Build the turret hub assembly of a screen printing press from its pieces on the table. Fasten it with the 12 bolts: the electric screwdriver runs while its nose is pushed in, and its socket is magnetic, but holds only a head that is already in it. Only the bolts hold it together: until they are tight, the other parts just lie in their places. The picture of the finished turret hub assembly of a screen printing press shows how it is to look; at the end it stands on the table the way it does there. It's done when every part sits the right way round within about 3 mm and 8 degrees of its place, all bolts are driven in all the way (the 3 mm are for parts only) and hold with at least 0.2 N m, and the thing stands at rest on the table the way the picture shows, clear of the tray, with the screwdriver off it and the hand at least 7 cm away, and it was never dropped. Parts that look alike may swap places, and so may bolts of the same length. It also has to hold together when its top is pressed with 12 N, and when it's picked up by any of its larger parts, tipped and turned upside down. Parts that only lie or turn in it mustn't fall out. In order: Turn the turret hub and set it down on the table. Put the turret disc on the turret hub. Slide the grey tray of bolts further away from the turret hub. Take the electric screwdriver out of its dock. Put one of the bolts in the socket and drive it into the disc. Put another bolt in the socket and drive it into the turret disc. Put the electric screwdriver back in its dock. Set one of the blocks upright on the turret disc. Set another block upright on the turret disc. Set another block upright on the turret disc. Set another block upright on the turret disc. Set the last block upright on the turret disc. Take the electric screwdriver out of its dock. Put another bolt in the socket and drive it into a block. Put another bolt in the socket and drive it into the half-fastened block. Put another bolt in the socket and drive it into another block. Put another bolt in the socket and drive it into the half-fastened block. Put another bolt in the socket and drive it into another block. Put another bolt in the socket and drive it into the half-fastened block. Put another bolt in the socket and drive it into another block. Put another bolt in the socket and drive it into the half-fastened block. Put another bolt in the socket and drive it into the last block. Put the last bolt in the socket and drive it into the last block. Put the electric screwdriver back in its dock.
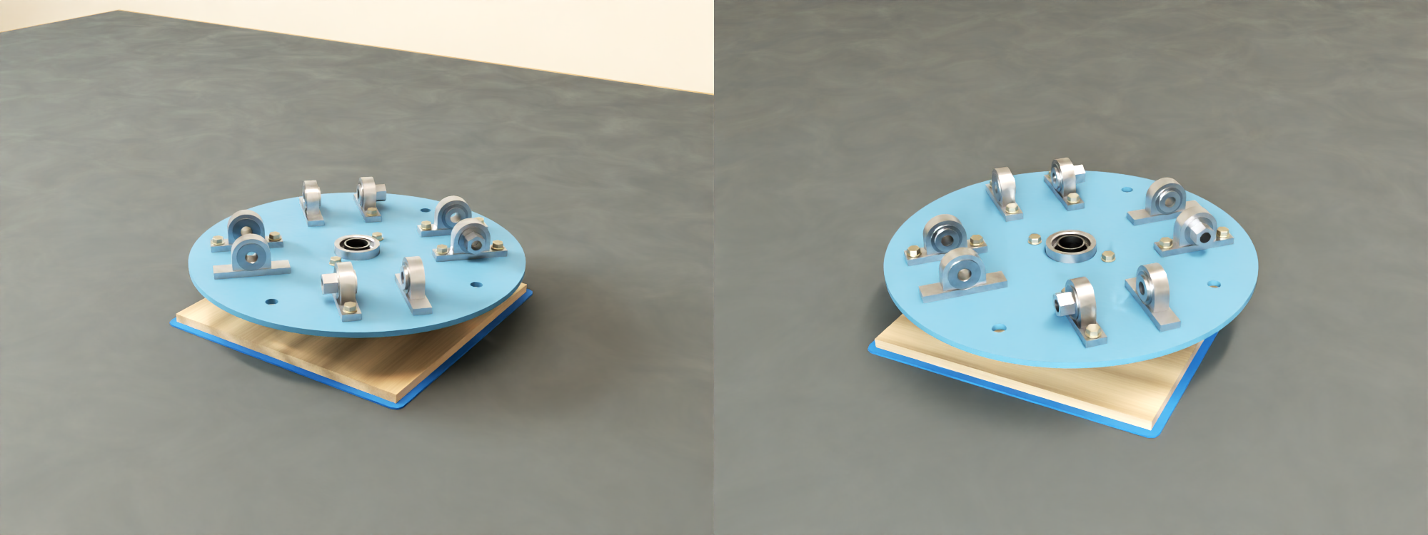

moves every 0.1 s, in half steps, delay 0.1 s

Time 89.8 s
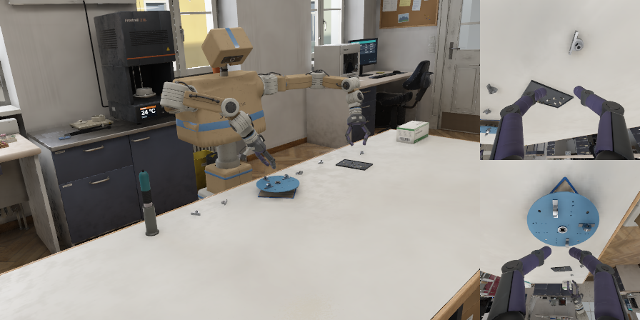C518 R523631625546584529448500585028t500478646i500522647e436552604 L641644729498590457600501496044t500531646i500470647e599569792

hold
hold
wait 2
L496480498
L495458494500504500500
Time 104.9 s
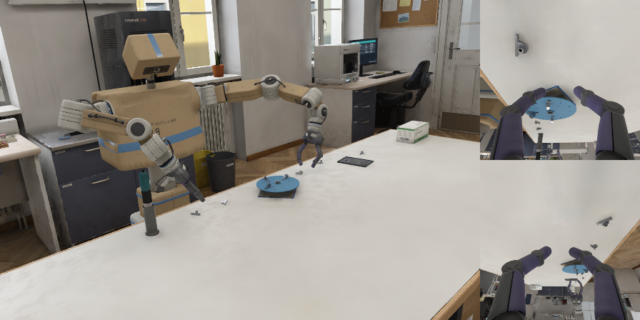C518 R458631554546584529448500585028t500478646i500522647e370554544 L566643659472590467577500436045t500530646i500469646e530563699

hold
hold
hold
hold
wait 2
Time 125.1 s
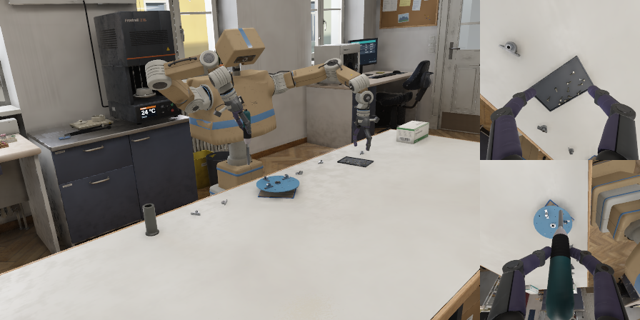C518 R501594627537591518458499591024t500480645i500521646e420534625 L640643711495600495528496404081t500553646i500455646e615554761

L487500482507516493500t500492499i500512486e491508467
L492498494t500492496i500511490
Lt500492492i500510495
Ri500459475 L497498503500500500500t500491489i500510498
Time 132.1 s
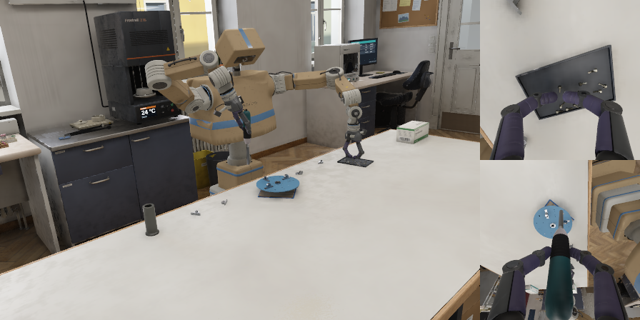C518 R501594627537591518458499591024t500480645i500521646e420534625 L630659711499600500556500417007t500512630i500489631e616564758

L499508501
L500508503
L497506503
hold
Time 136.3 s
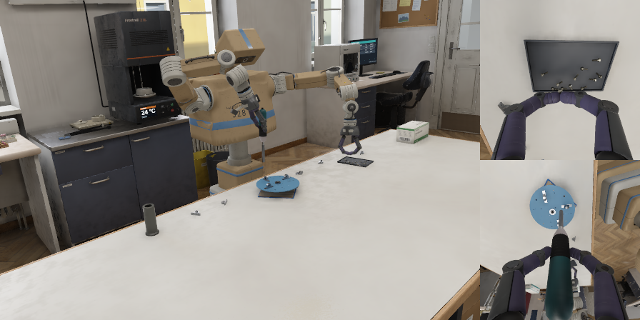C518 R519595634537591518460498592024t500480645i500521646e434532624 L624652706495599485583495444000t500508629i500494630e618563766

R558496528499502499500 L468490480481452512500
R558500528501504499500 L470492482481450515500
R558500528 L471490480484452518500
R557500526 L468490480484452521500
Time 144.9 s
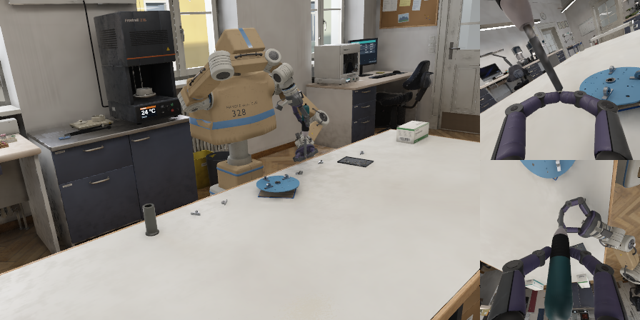C518 R563597654539591516467498594024t500480645i500521646e479530639 L562635654490500400407536509000t500507629i500494630e596621770

L501496501
L501496501
L500496500499500501500
L499496499501500516500e503498494
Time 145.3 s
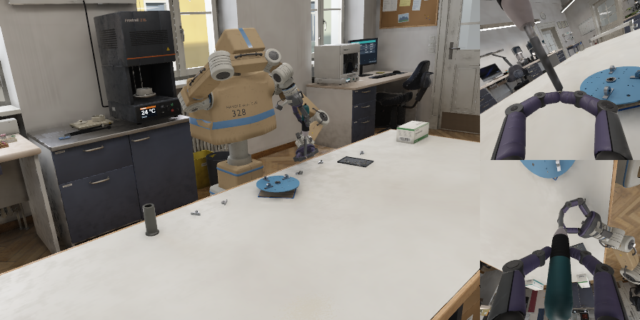C518 R563597654539591516467498594024t500480645i500521646e479530639 L563635654490500400407536509000t500507629i500494630e597621771

L496496498504500531500
L493496501506500538500
L493496501504500540500
L493496501503500538500
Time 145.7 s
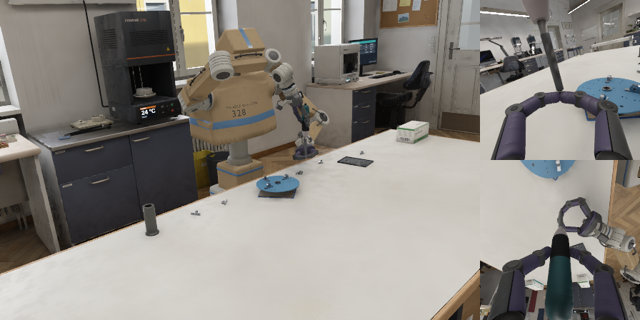C518 R563597654539591516467498594024t500480645i500521646e479530639 L562634654490500401401514510000t500507629i500494630e597621771

L493498501503500535500
L494498503503500530500
L494498503503500521500
L496496501500500500500
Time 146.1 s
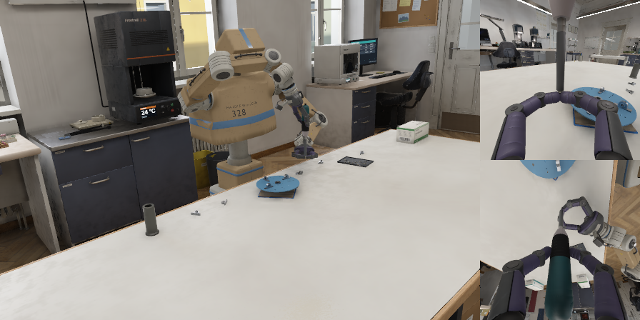C518 R563597654539591516467498594024t500480645i500521646e479530639 L562634654490500401401489510000t500507630i500494630e595623772

L497496500497500479500
L500494500497500479500
L499492501
hold
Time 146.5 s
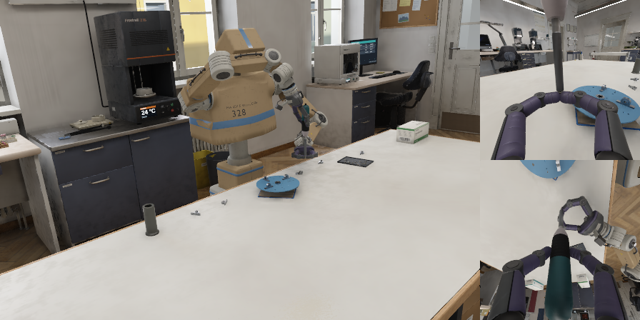C518 R563597654539591516467498594024t500480645i500521646e479530639 L562634654490499401401499510000t500507630i500494630e595623772

L499494501
hold
hold
L497496500
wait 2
Lt500498499i500504498
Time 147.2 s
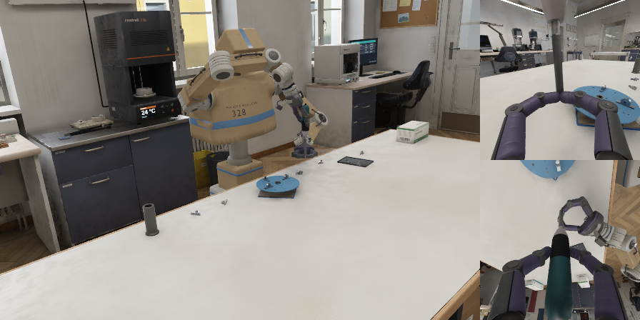C518 R563597654539591516467498594024t500480645i500521646e479530639 L562634654490499401401499510000t500507630i500493630e595623772

Lt500499499i500503498
Li500502499
L499498501
L499502501i500501499
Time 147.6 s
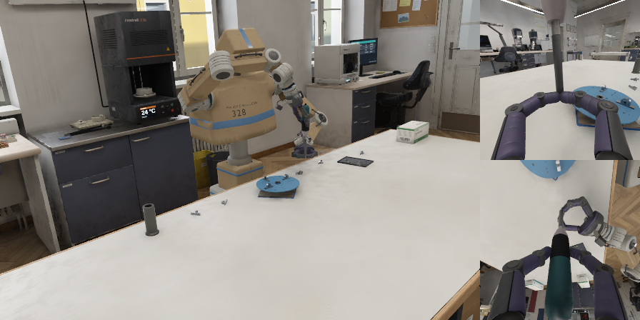C518 R563597654539591516467498594024t500480645i500521646e479530639 L562634654490499401401499510000t500507630i500493630e595623772

L497504500t500499500
L496506501e502496493
L496508501t500501500
L499508501i500501500
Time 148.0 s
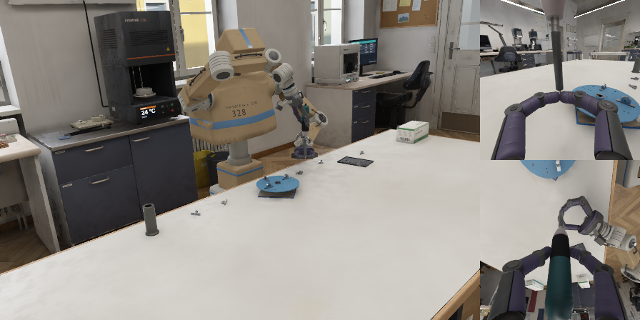C518 R563597654539591516467498594024t500480645i500521646e479530639 L562635654490499401401499510000t500507630i500493630e595623771

L499510501t500500499
L499508501t500499500
L497508500
L497506500
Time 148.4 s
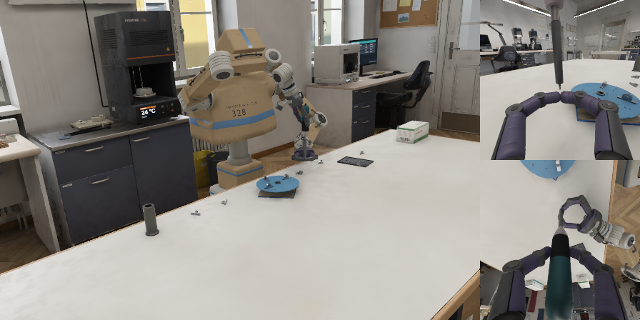C518 R563597654539591516467498594024t500480645i500521646e479530639 L562637654490499401401499510000t500507629i500494630e594623771

hold
hold
hold
hold
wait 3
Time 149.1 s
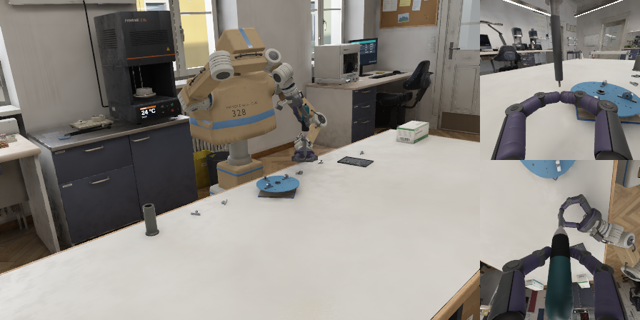C518 R563597654539591516467498594024t500480645i500521646e479530639 L562638654490499401401499510000t500507630i500494630e594624771

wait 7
R492496497 L497496508t500501500i500499500
R481492488 L495496527t500508501i500491501
R467494476e472494485 L483488529t500518502i500481501
R451504461 L459474503500498500500t500521501i500478500
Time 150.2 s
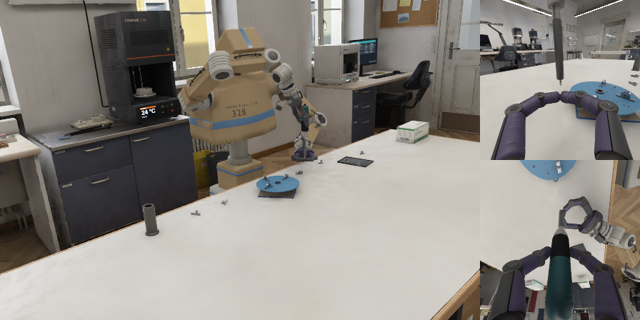C518 R562597653539591516467498594024t500480645i500521646e477530638 L561638657490499401401499510001t500509630i500492631e594624773

R440514452 L436460472500496500500t500516501
R435516448 L428454458500494500500t500508500
R438516451 L428456458500494500500e454520439
R441516454499498499500 L432458465
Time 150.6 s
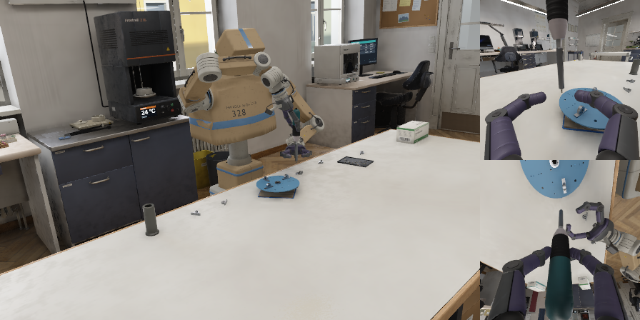C518 R550600643539591516467498594024t500480645i500521646e466531630 L550631653493500400400499507043t500531632i500471631e588628767

R446514460 L442464469500496500500t500499499
R455512466 L452468471
R463510472 L463474472t500499499
R474510481 L480484472500498500500t500500499
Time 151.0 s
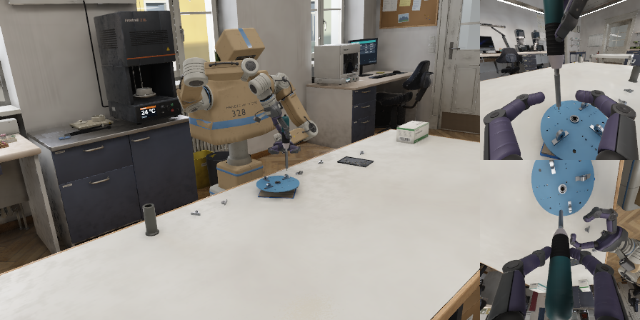C518 R539604633540590516466499594024t500480645i500521646e454534624 L538624645495500400400498505044t500531631i500470631e578631756

R485510490 L490494474
R492510497 L495496480
R497508503 L500496489
R500502503
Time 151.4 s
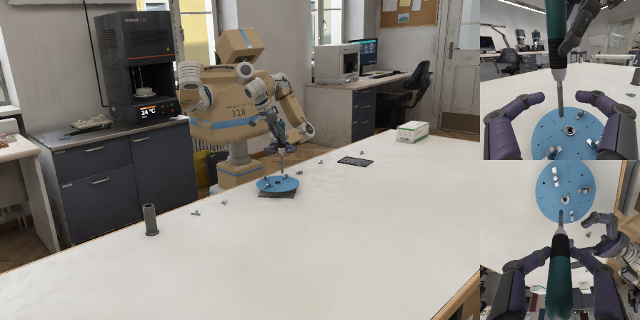C518 R535607630540590516466499594024t500480645i500521646e451536622 L534622639496500400400498504044t500531630i500470631e574631750

hold
L498498504
hold
hold
hold
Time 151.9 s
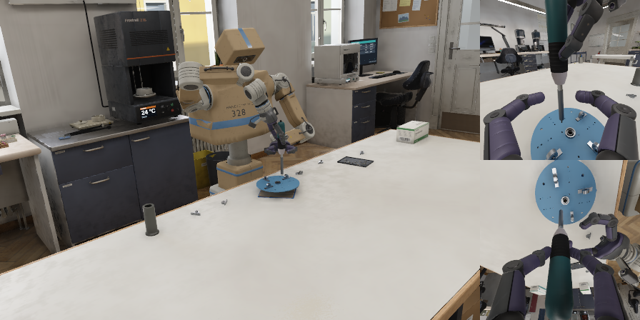C518 R535608630540591516466499594024t500480645i500521646e451537622 L534622638496500400400498504044t500531630i500470631e574631750

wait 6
Ri500459477
hold
hold
R500504506
R500514508497500500500
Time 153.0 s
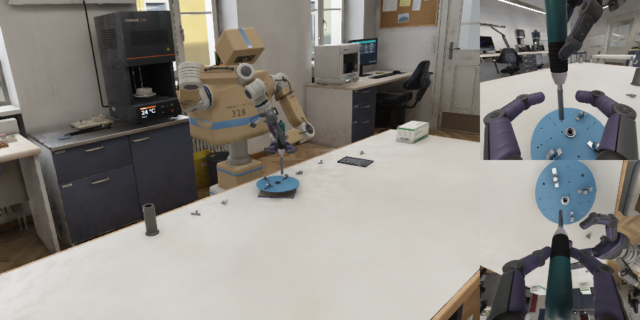C518 R535608630540591516466499594024t500480645i500520646e451537622 L535622638496500400400498504044t500531630i500470631e574631750

R500516506e507504499
R500514503
R500512503
R500510503
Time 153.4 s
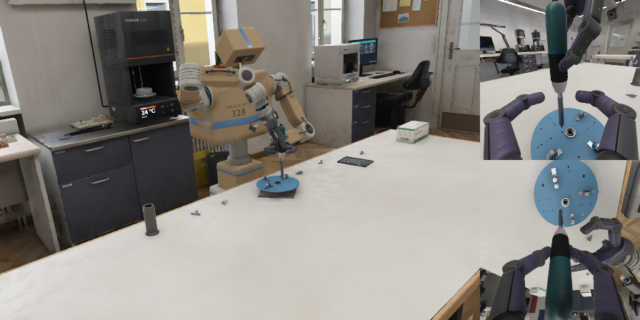C518 R535612630539591515466500594024t500480645i500520646e452538622 L535622638496500400400498504044t500531630i500470631e574631750

R500508503
R500506503
R500502503
hold
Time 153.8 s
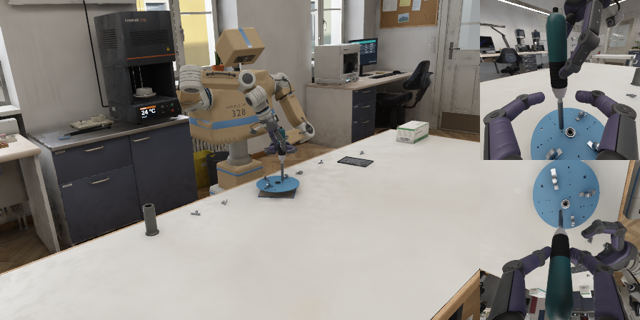C518 R535615630539591515466500594024t500480645i500520646e452539621 L535622638496500400400498504044t500531630i500470631e574631750

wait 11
R498498504
R500502506
R500504506
R500502506
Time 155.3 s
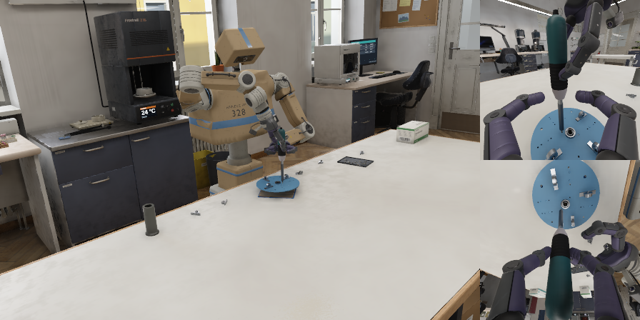C518 R535616631540591515466500594024t500480645i500520646e452540621 L534622638496500400400498504044t500531630i500470631e574631750

hold
hold
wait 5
L500496494
L501494480e504490477
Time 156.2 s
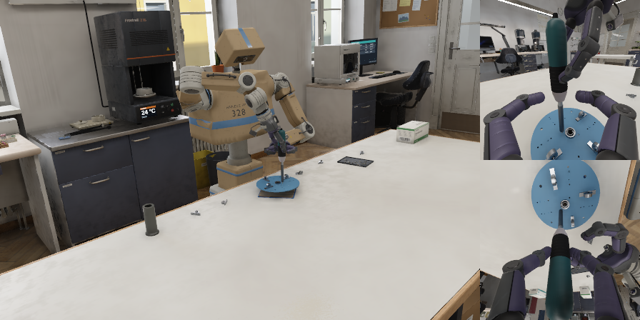C518 R535616631540591515466500594024t500480645i500520646e452540621 L535622638496500400400498504044t500531630i500470631e574631750

L501494472
L500496470
L498494474
L498494483
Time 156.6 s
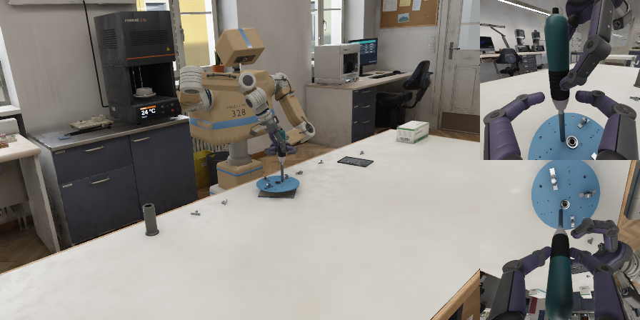C518 R535616631540591515466500594024t500480645i500520646e452540621 L535622632496500400400498504044t500531630i500470631e573629745

L500496492
hold
L501496501
Lt500493500i500505500
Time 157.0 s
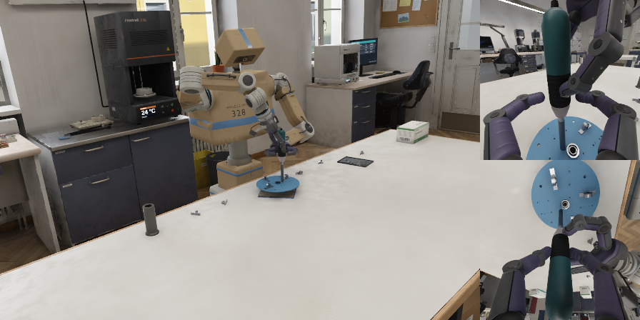C518 R535616631540591515466500594024t500480645i500520646e452540621 L534622629496500400400498504044t500531630i500470631e572628743

hold
Li500505500
Lt500497500i500505500
Li500505500
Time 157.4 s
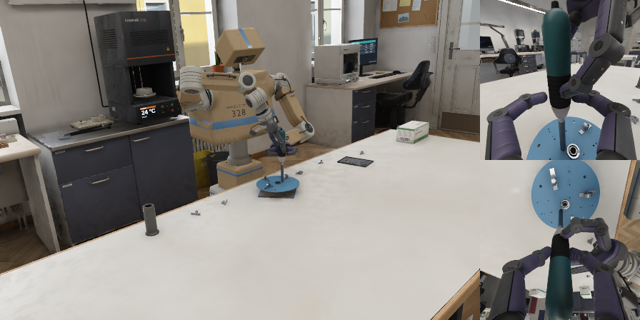C518 R535616631540591515466500594024t500480645i500520646e452540621 L535621629496500400400498504033t500524630i500474631e572628743

L500498503t500498500i500505500
Lt500503500i500505500
Lt500496497i500510495
R500496503 Lt500488494i500519489
Lt500483491i500525483
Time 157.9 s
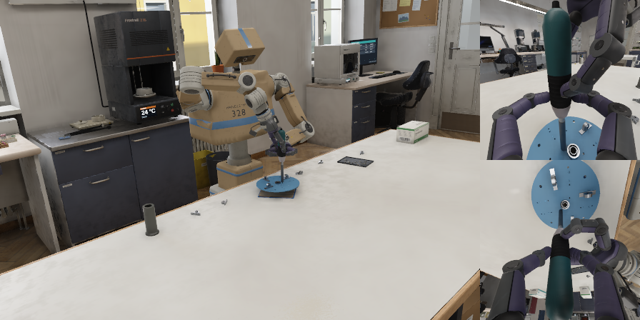C518 R535616631539591515466500594024t500480645i500521646e452540621 L535621629496500400400498504028t500524630i500480631e572628743

Rt500527487 Li500524485
Lt500483492i500526485
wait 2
Li500526484
Lt500484491
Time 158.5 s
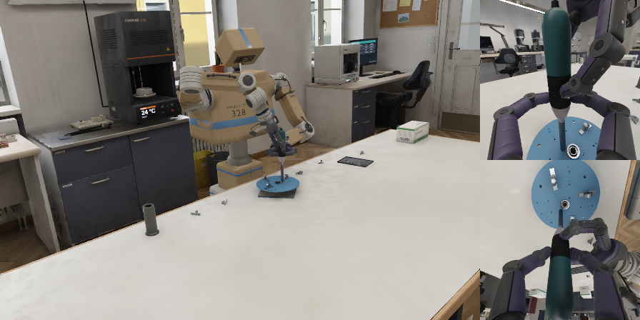C518 R535616631540591515466500594024t500480645i500521646e452540621 L535621629496500400400498504024t500521629i500480630e572628743

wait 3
R500498503 L498500504
R500502503 L498502504
R500502503 L498502504
R500502503 L498502504
hold
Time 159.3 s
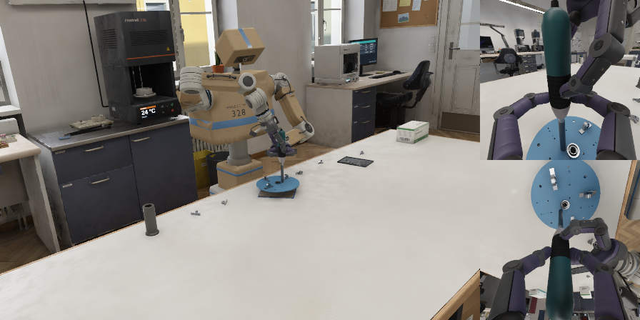C518 R535617631540591515466500594024t500480645i500521646e452541620 L534622629496500400400498504024t500521629i500480630e572628743

L500500503
hold
hold
R500500503e503516494 Le477518516
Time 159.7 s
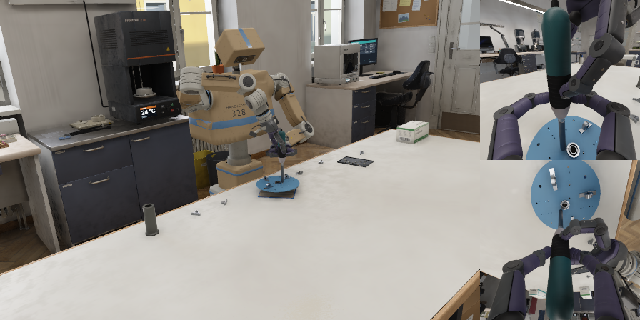C518 R535617631540591515466500594024t500480645i500521646e452541620 L535622629496500400400498504024t500521629i500480630e572628743

L500500503
R500502503 L498502504
R500500503
hold
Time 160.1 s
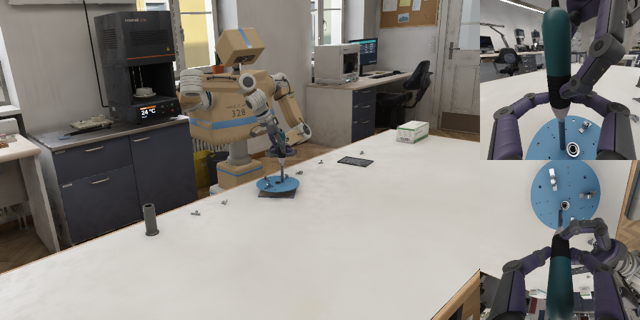C518 R535618631540591515466500594024t500480645i500521646e452543620 L534623629496500400400498504024t500521629i500480630e569631745

L500500503
R500500503 L500502503
hold
hold
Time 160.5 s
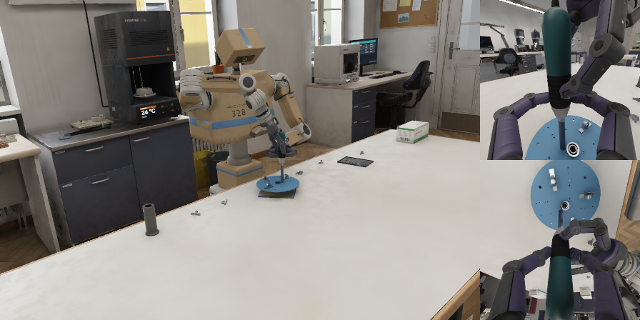C518 R535618631540591514466500594024t500480645i500521646e452543620 L534623629496500400400498504024t500521629i500480630e569631745

R501500501
L501502504
R500500503
R500500503
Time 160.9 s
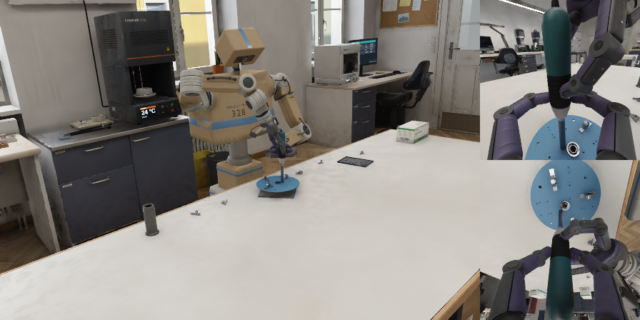C518 R535618631540591515466500594024t500480645i500521646e452543620 L534623629496500400400498504024t500521629i500480630e569631745

hold
L500502503
hold
R500500503
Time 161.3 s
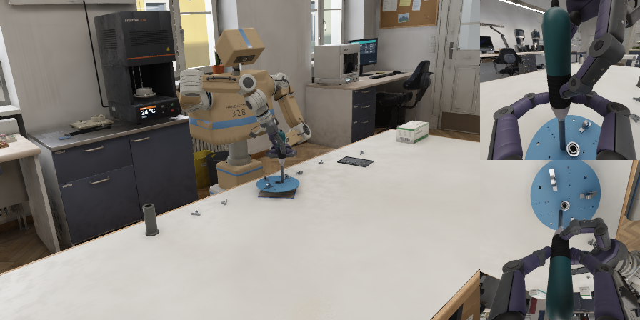C518 R535618631540591515466500594024t500480645i500521646e452543620 L534623629496500400400498504024t500521629i500480630e569631745

hold
L501502504
R500500503
hold
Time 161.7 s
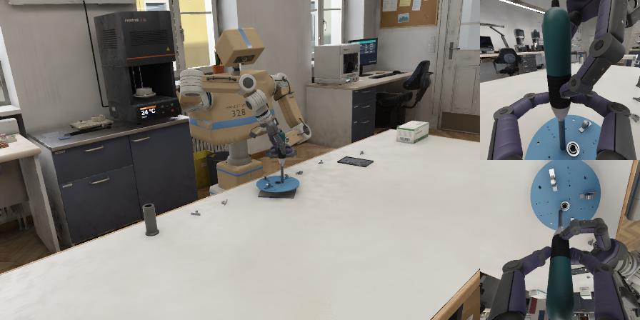C518 R535618631540591515466500594024t500480645i500521646e452543619 L534623629496500400400498504024t500521629i500480630e569631745

R500500503 L501502504
L501504504
hold
R501500501
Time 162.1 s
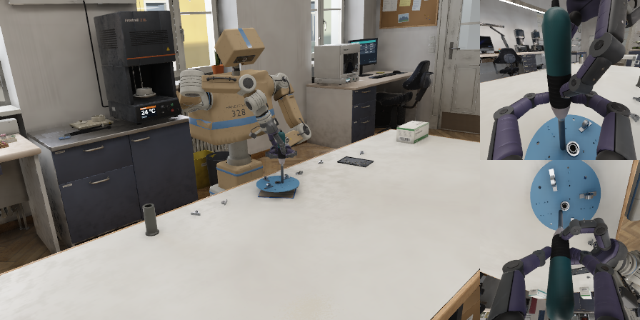C518 R535619631540591515466500594024t500480645i500521646e452543619 L534624629496500400400498504024t500521629i500480630e568631745

R501500501
R500500503
R500500503
hold
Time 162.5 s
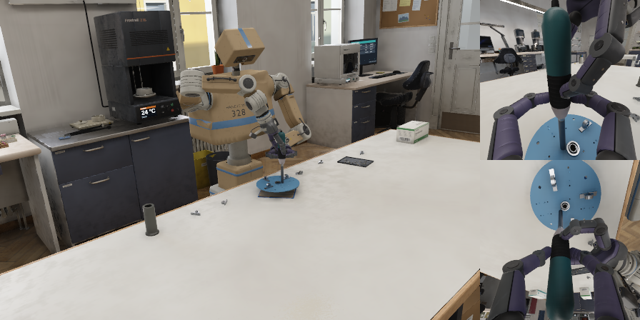C518 R535619631540591515466500594024t500480645i500521646e452543619 L534624629496500400400498504024t500521629i500480630e568631745

R500502503 L500502503
L500504503
R500500503 Lt500483490i500526486
Lt500484491i500526485
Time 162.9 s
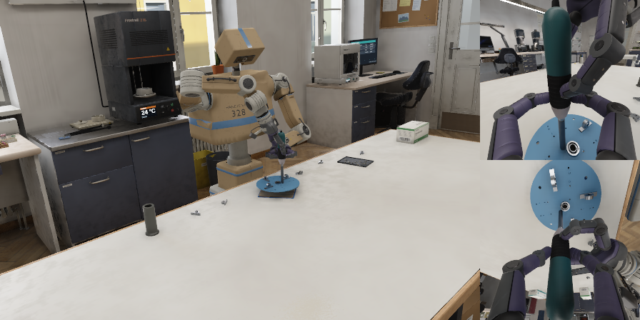C518 R535619631540591515466500594024t500480645i500521646e452544619 L534624629496500400400498504024t500521629i500480630e568631745

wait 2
R500502503 L501504504
hold
R500500503 Lt500490495i500517492
Lt500498499i500504499
Lt500502500i500499500
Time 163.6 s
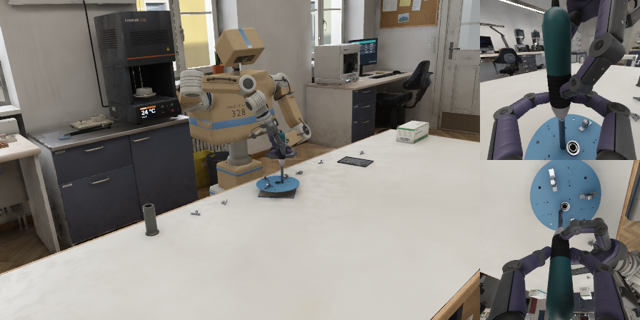C518 R535619631540591514466500594024t500480645i500521646e452544619 L534624629496500400400498504025t500521629i500480630e568631746

Lt500504500i500497500
Lt500507500i500492500
Lt500509501i500490500
L500496503499500499500t500505501i500493500
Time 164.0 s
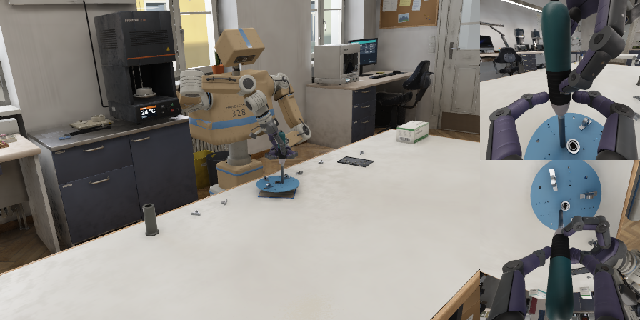C518 R535619631540591514466500594024t500480645i500521646e452544619 L534625629496500400400499504037t500527630i500474631e568631746

Li500497500
R500500503 Lt500499500
R501496504
R501494504
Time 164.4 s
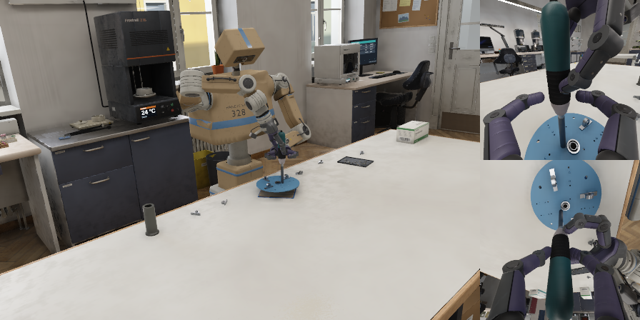C518 R535619631540591514466500594024t500480645i500521646e452543619 L534625629496500400400499504045t500531630i500469631e568631746

R500490503
R500490503
R501490504
hold
